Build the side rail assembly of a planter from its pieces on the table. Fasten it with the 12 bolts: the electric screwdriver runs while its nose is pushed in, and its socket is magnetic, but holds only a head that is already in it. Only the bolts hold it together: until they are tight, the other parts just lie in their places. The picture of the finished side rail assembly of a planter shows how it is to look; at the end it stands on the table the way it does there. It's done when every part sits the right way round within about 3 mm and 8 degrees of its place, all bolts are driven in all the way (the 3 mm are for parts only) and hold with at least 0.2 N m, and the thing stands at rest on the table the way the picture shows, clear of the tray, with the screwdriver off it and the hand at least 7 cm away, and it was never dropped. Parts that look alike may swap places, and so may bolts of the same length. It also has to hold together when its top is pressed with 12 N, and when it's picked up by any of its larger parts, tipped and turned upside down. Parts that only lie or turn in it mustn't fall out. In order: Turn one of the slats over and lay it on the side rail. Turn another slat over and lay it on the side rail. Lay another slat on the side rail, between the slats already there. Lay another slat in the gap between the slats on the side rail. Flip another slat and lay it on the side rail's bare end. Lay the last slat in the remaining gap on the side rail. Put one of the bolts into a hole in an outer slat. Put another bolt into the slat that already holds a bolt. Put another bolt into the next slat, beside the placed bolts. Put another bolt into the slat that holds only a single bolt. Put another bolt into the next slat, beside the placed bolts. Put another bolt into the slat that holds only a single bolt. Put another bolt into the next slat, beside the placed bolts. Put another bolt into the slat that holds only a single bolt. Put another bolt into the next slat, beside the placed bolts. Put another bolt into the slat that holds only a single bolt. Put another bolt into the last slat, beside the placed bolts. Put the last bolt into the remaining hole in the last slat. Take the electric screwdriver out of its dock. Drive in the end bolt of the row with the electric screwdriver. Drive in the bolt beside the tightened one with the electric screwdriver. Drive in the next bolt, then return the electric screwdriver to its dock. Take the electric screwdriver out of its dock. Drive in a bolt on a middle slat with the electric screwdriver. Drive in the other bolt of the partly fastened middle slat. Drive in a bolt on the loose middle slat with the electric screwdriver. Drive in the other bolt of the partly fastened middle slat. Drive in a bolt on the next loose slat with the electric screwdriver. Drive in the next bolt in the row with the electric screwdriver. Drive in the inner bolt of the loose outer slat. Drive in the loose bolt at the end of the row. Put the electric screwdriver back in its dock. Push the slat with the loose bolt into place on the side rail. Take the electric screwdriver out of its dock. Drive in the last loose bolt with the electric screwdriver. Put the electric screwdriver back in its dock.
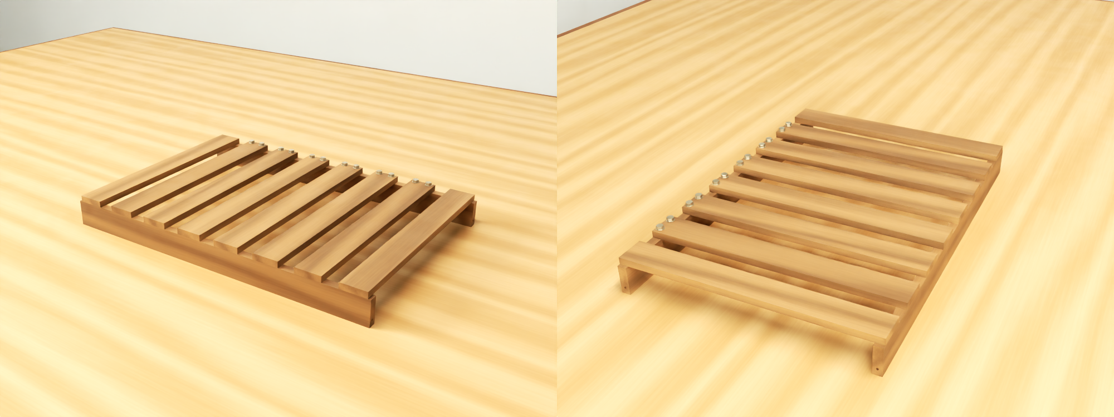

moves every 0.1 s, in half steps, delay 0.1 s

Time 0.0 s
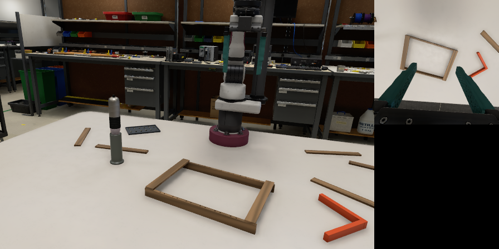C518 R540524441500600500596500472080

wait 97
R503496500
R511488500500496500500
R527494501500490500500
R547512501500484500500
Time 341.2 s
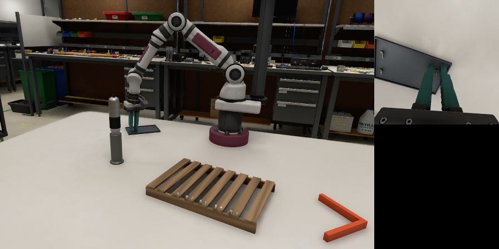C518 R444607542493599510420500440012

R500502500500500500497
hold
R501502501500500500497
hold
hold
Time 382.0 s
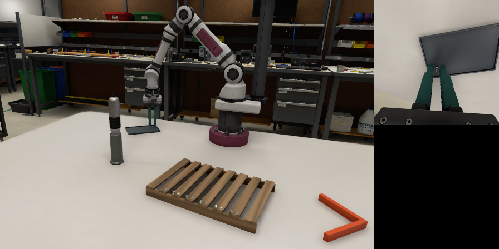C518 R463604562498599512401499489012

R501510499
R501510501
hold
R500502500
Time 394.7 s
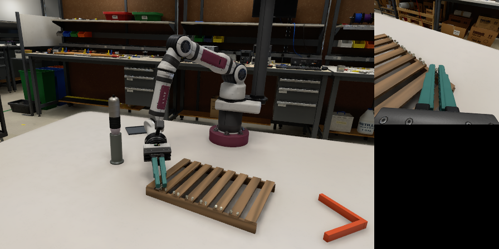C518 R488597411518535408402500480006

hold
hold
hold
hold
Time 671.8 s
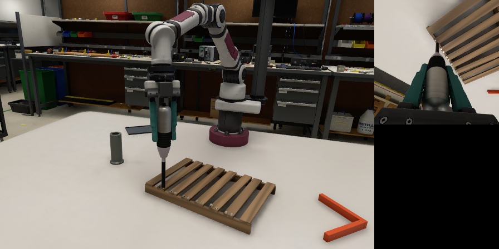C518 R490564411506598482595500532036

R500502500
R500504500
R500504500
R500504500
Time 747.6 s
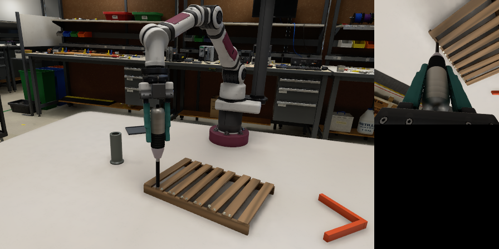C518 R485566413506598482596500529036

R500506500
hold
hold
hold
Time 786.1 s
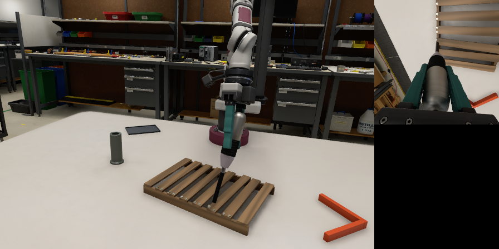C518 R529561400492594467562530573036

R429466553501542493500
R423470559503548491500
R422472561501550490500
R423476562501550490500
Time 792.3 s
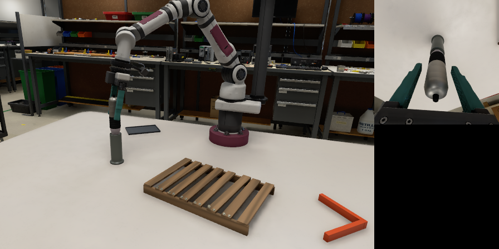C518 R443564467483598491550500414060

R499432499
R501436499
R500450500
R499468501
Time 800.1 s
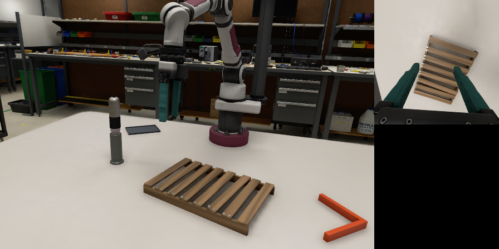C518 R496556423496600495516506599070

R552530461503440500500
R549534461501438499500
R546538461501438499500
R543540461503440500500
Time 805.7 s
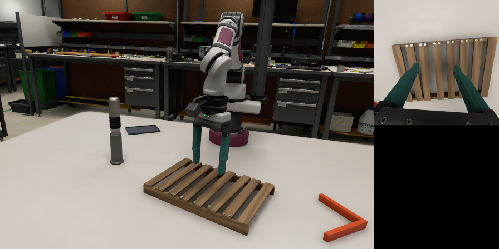C518 R518580405498600498426500567070

R504528496494494503500
R504538493492490506500
R506546491489488509500
R506550491489488509500
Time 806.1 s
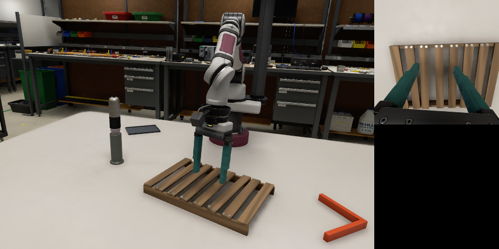C518 R519590403493599491421500561070

R506548491489488509500
R507542493489490509500
R506530494492492506500
R504520496494494503500
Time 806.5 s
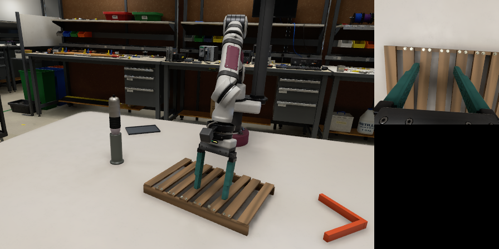C518 R520598402489598484416500555070

R503510497
hold
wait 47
R501502499
R504506499
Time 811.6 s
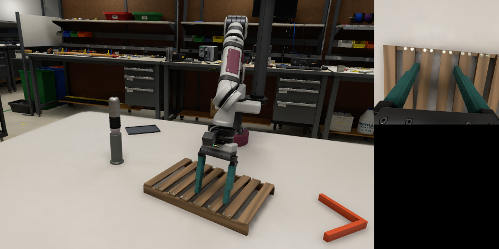C518 R520599402489598483416500555070

hold
R501504501
R500506500
R499506499
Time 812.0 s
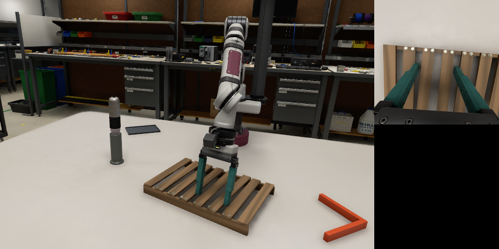C518 R521600402489598483416500555070

R499506499
R499508499
R499510499
R500506500
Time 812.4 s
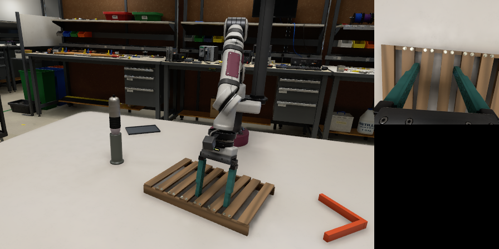C518 R521601401489598483416500554070

R501504501
hold
hold
hold
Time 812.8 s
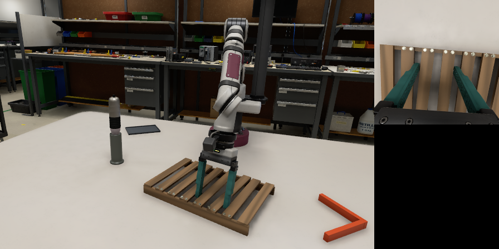C518 R521602402489598483416500555070

hold
hold
hold
hold
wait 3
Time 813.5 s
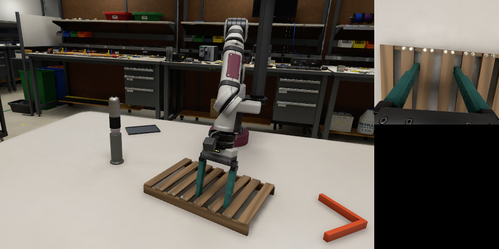C518 R521602402489598483416500555070

hold
hold
hold
hold
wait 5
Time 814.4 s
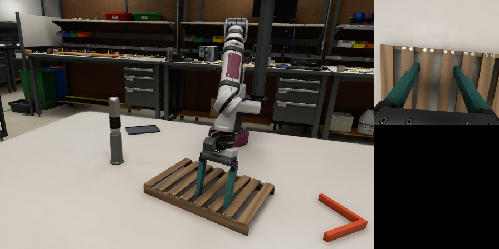C518 R521602402489598483416500555070

hold
hold
hold
hold
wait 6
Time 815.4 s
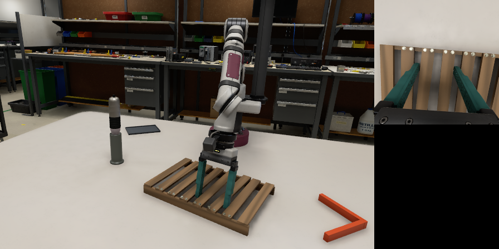C518 R521602402489598483416500555070

hold
hold
hold
hold
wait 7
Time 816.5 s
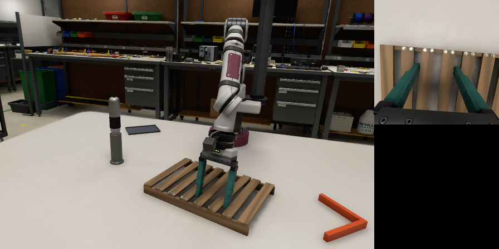C518 R521602402489598483416500555070

hold
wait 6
R500500500500500500495
R499500499
hold
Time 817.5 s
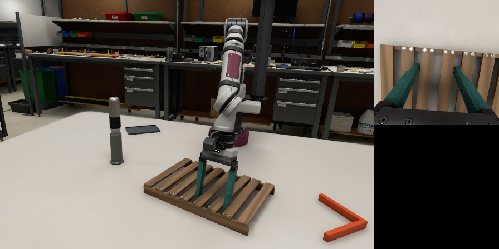C518 R521602402489598483416500555066

hold
hold
hold
hold
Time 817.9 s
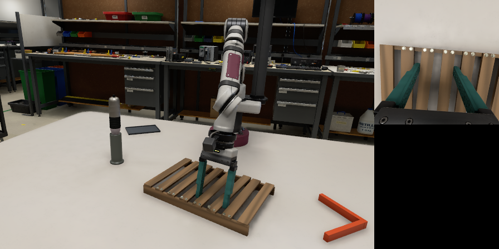C518 R521602401489598483416500555066

hold
hold
hold
hold
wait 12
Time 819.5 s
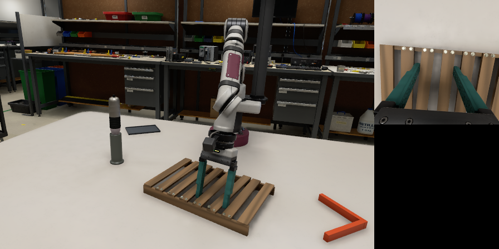C518 R521602401489598483416500555066

hold
hold
hold
hold
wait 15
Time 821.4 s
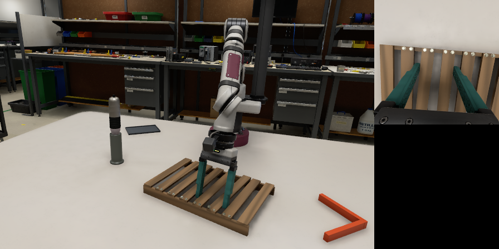C518 R521602401489598483416500555066

hold
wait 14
R500500500500500500495
hold
hold
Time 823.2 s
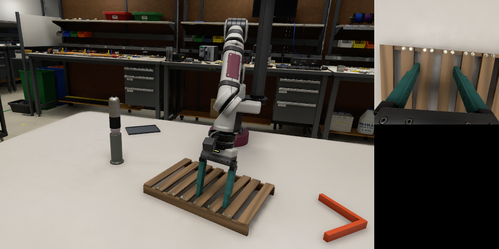C518 R521602401489598483416500555064

hold
hold
hold
hold
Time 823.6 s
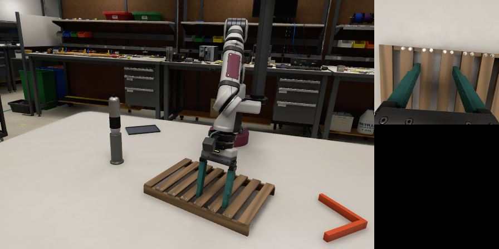C518 R521602401489598483416500555064

hold
hold
hold
hold
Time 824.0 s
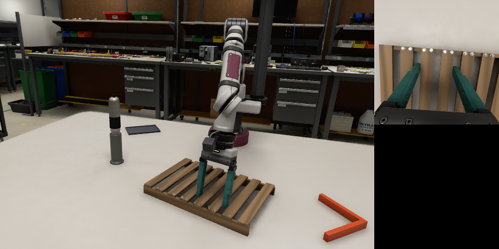C518 R521602401489598483416500555064

hold
hold
hold
hold
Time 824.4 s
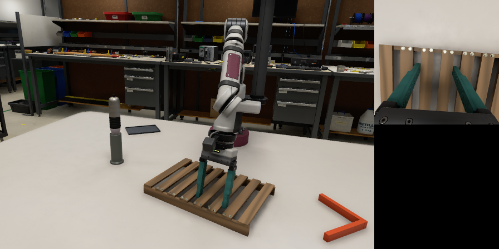C518 R521602401489598483416500555064

hold
hold
hold
hold
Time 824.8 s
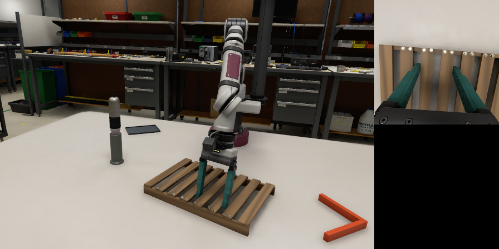C518 R521602401489598483416500555064

hold
hold
hold
hold
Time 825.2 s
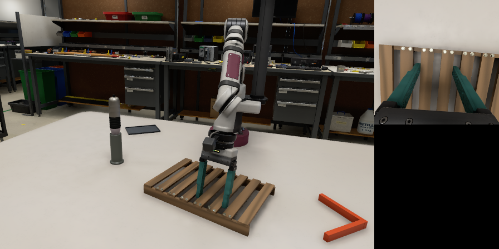C518 R521602401489598483416500555064

hold
hold
hold
hold
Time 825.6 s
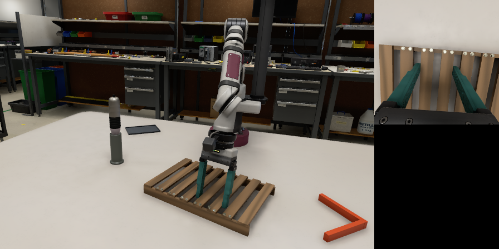C518 R521602401489598483416500555064

hold
hold
hold
hold
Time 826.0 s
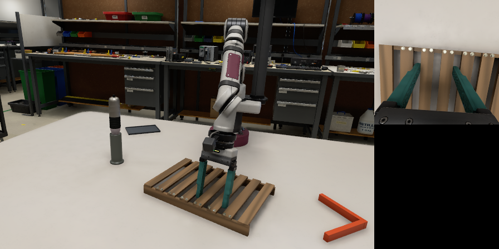C518 R521602401489598483416500555064

hold
hold
hold
hold
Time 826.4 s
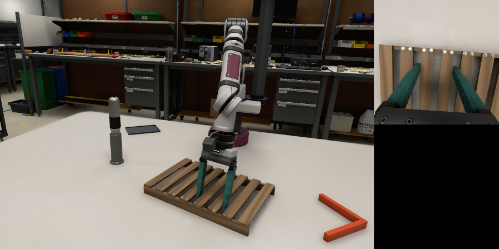C518 R521602401489598483416500555064

hold
hold
hold
hold
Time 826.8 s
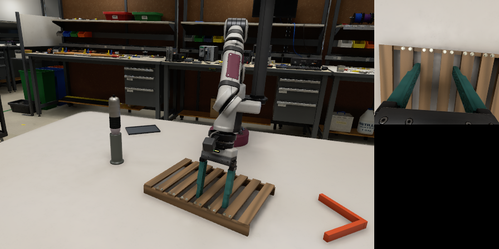C518 R521602401489598483416500555064

hold
hold
hold
hold
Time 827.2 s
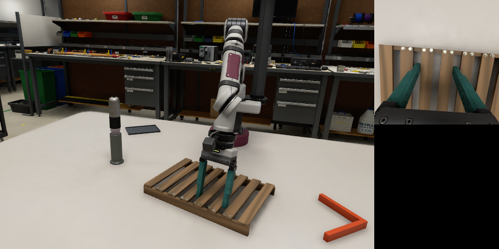C518 R521602401489598483416500555064

hold
hold
hold
hold
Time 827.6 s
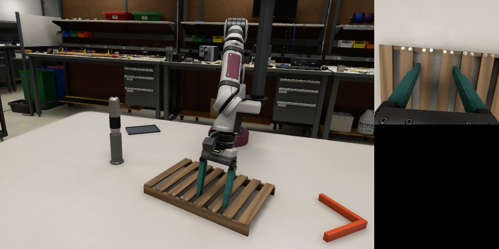C518 R521602401489598483416500555064

hold
hold
hold
hold
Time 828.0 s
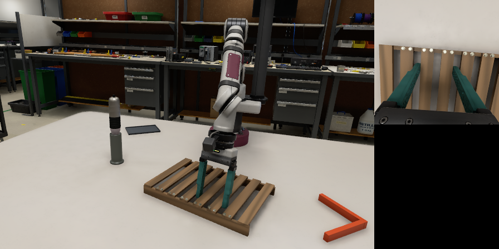C518 R521602401489598483416500555064

hold
hold
hold
hold
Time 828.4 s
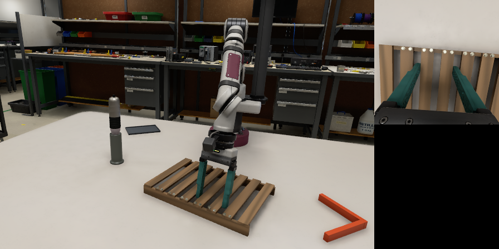C518 R521602401489598483416500555064

hold
hold
hold
hold
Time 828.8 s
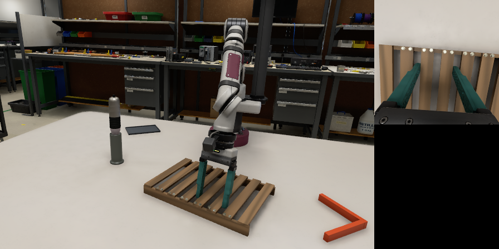C518 R521602401489598483416500555064

hold
hold
hold
hold
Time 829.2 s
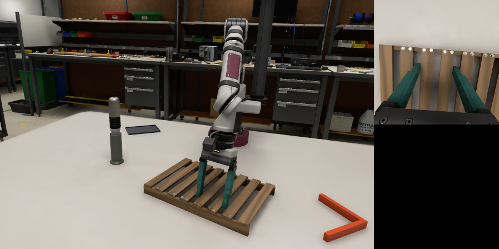C518 R521602401489598483416500555064

R500500500500500500506
hold
hold
hold
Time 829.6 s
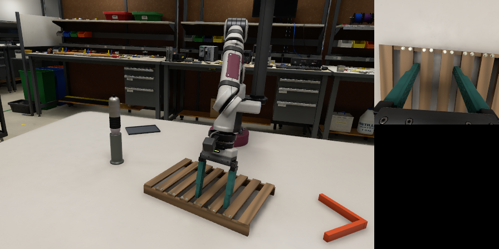C518 R521602401489598483416500555070

R500498500
R500486500
R500472500
R503470503499510499500
R507476510497524494460
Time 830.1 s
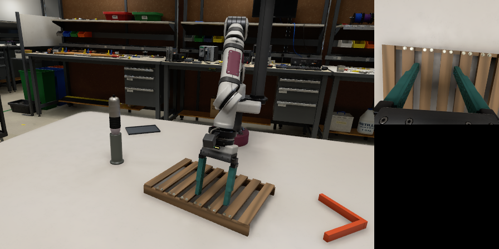C518 R521598402489598483417500556070

R512482514496540493460
R513490518496552490460
R516492521497558489460
R519492521496562487460
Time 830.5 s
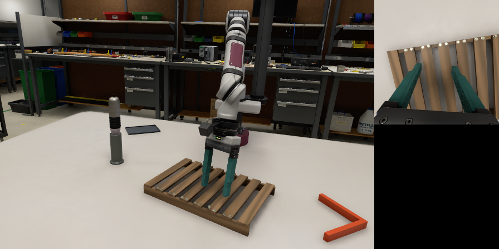C518 R523594405489598483440508580047

R519494521494562489467
R519494521496562490500
R519496521497562489500
R520498522496562487500
